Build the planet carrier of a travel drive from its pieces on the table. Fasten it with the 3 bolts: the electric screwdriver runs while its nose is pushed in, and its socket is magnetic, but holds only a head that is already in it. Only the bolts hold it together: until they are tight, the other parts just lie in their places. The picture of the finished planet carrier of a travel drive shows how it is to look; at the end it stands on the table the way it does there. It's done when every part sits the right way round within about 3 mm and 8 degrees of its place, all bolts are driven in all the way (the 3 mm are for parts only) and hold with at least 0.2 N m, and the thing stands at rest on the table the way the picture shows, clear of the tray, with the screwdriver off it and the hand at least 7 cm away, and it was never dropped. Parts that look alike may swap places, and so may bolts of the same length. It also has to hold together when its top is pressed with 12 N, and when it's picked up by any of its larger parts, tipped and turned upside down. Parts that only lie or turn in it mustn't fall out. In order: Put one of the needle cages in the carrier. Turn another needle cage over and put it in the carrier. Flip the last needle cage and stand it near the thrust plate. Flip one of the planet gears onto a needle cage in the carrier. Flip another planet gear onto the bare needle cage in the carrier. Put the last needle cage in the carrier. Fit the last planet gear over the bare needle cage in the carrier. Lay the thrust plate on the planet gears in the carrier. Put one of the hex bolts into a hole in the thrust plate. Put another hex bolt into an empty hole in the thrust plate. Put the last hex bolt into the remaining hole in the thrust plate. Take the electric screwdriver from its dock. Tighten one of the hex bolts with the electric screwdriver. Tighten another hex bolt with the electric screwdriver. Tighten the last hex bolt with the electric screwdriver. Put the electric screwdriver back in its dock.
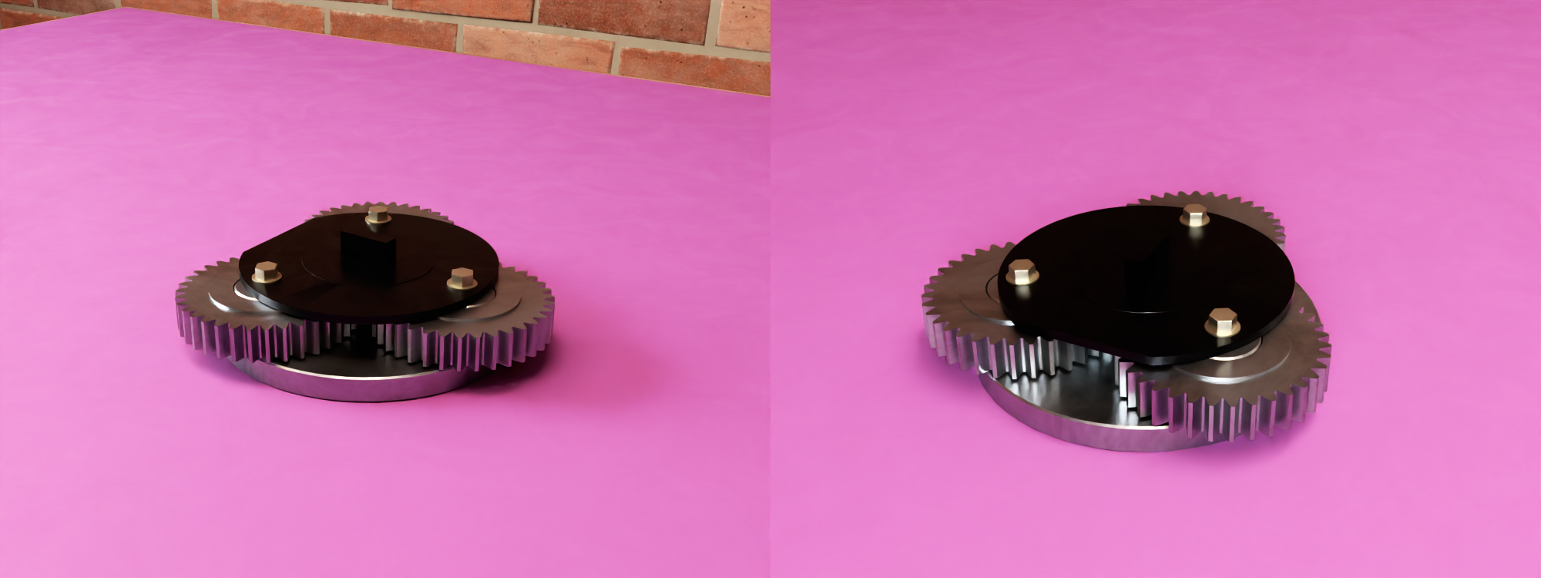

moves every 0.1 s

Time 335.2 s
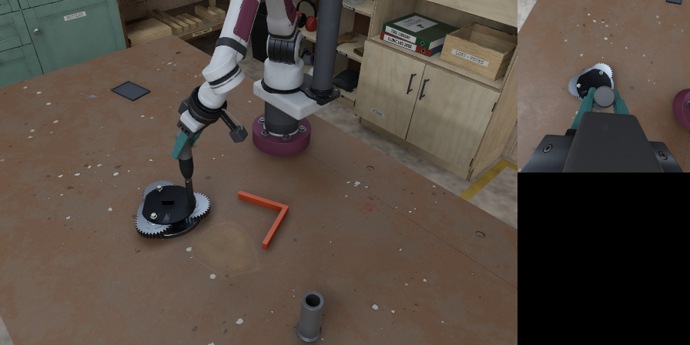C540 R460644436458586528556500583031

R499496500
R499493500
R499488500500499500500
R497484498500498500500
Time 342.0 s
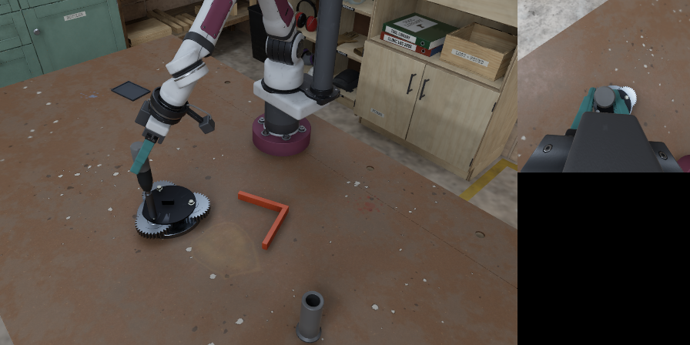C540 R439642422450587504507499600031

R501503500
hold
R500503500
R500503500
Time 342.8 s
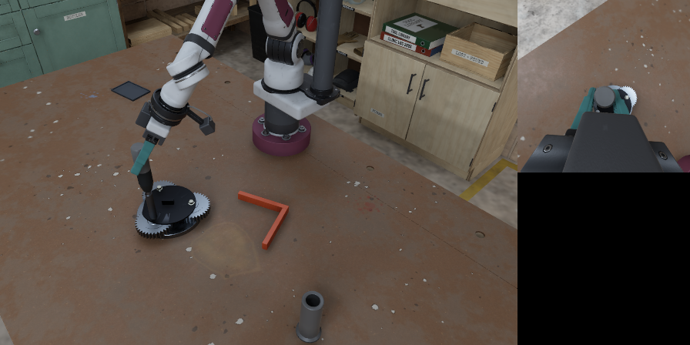C540 R439643422450586504507499600031

hold
R499504500
hold
R500504500
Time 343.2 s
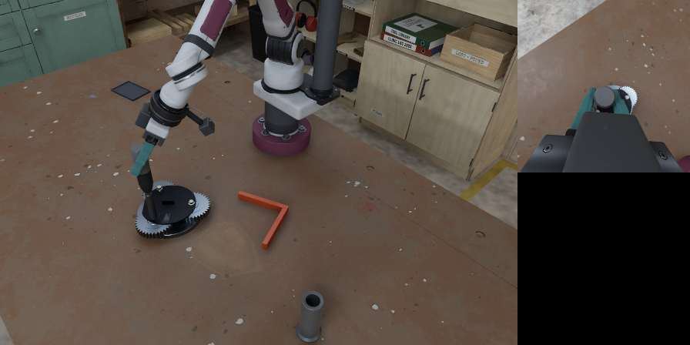C540 R439643422450587504507499600031

R500504499
R500504499
R500504500
hold
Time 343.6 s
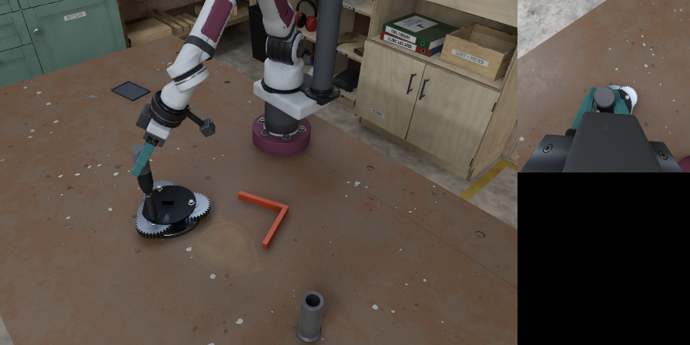C540 R439644422450586504507499600031

R500504500
hold
hold
R500504500
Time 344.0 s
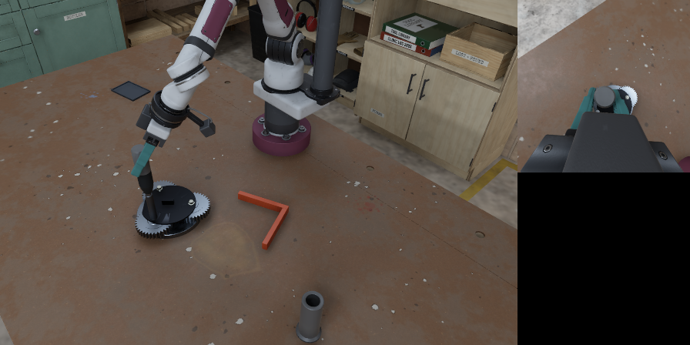C540 R439644422450586504507499600031

hold
R500504500
hold
hold
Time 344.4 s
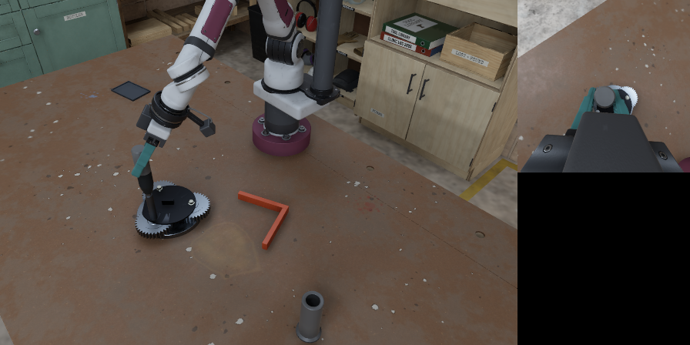C540 R439644422450587504506499600031

hold
hold
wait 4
R500502500
R500501500
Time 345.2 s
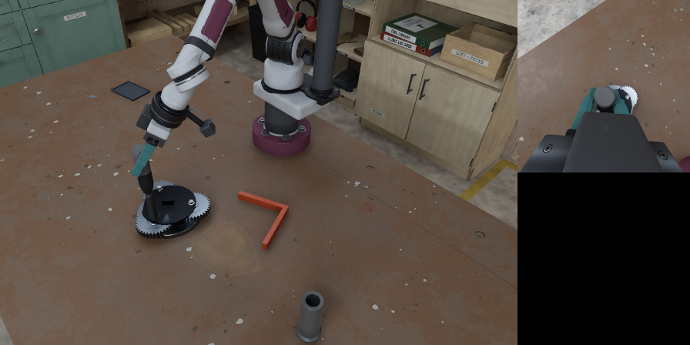C540 R439644422450586504507499600031

R500498500
R500496500
R500492500
R499486501
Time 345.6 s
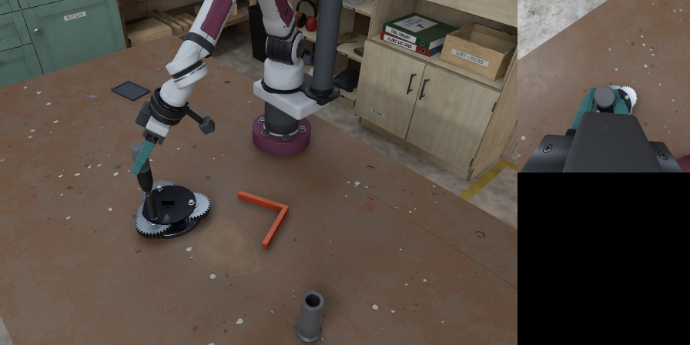C540 R439642422450587504507499600031

R499482506499503500500
R498483513499508500500
R498486522500514499500
R498489531500519499500
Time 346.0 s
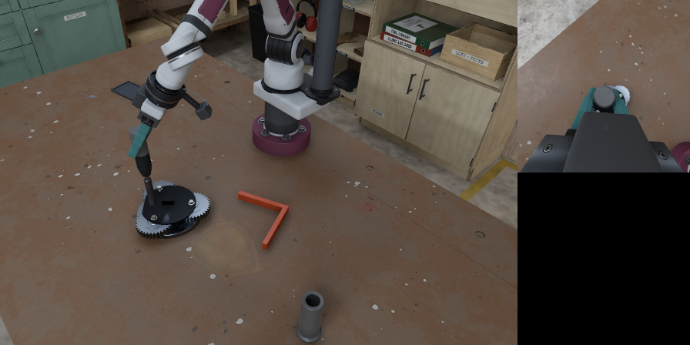C540 R439636427452587508517500599031

R499493538501523500500
R500495540501524500500
R501497535501522501500
R502499527501517501500
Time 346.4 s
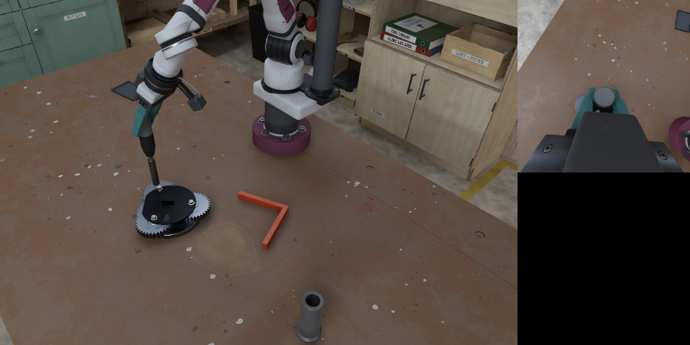C540 R439634442457587523547500588031

R502501517501511501500
R500502508
R500501502500502500500
R500500500
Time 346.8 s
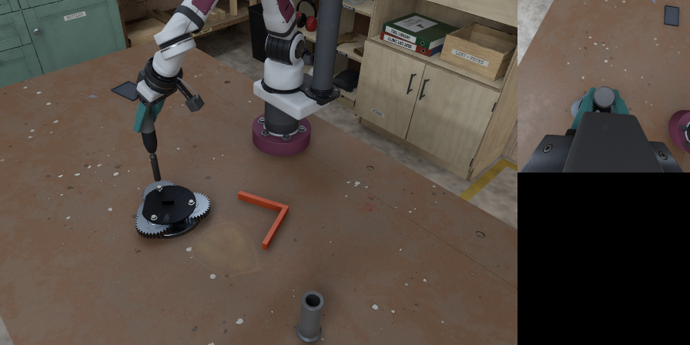C540 R439635447459587528555500583031

hold
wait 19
R500501500
R500502500
R500505500
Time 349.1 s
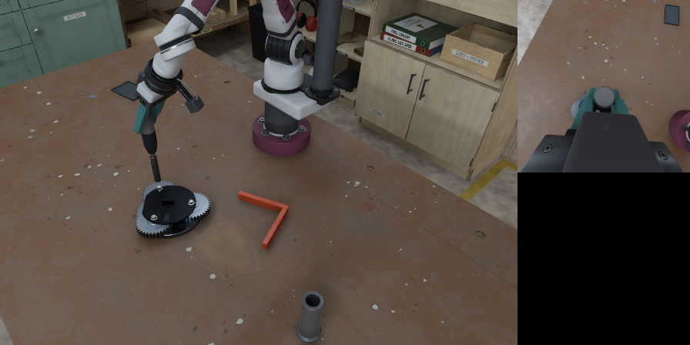C540 R439635447459587528556500583031

R500507500
R500508501
R500506501
R500506501
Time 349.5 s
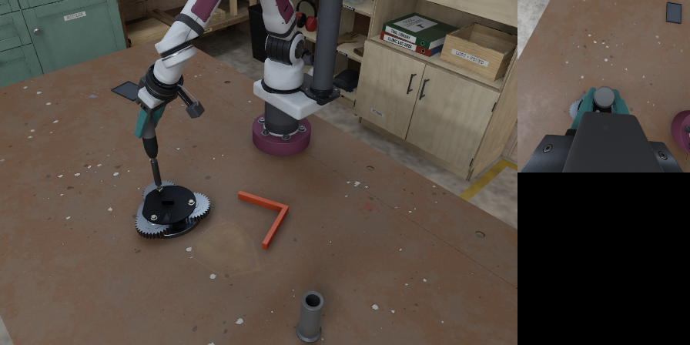C540 R439638447459587528556500583031

R500505501
R500504500
R501503500
R501503499
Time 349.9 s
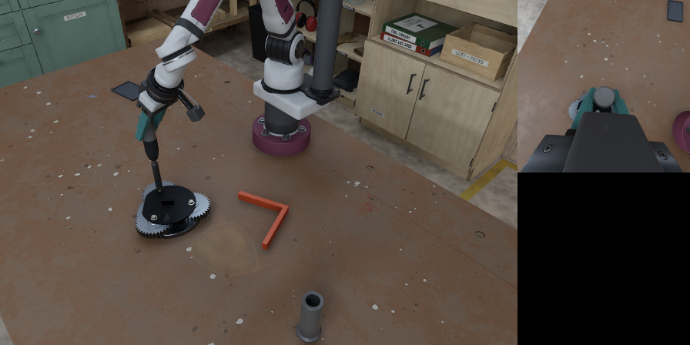C540 R439641447459587527556500583031

R500503499
R500504500
R500504500500500500500
R500504500
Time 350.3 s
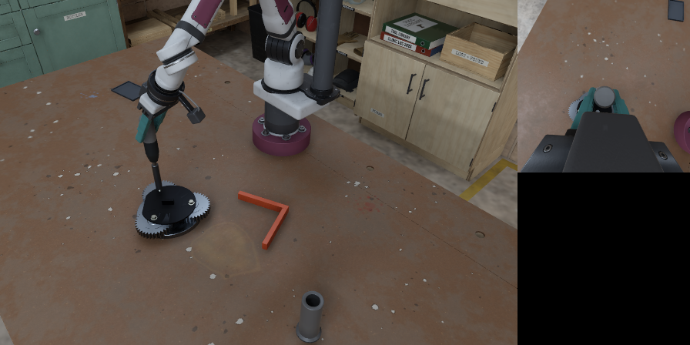C540 R439642447458587528556500583031

R500503500
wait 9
R500502500
R500503500
hold
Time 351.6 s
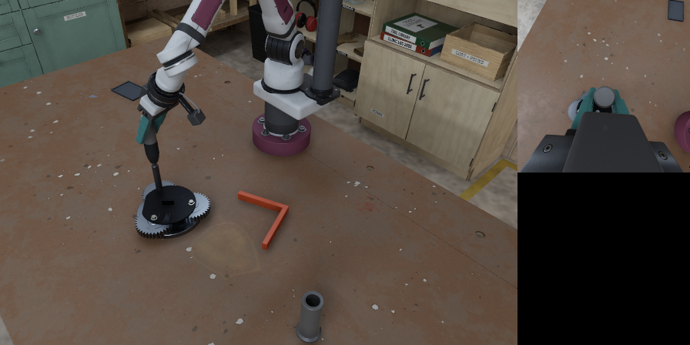C540 R439642447458587528556500583031

R500503499
hold
R500503500
R500503501
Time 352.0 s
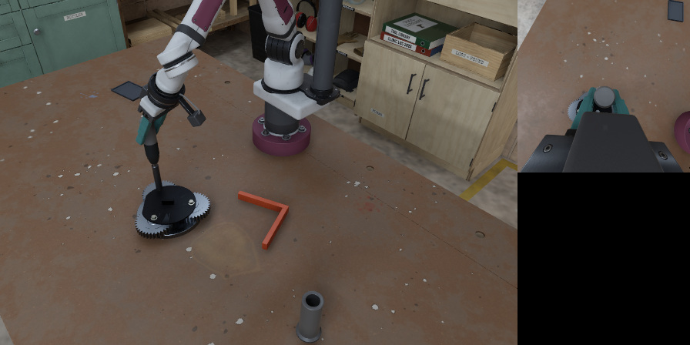C540 R439643447458586528556500583031

hold
hold
R500503500
R500504501
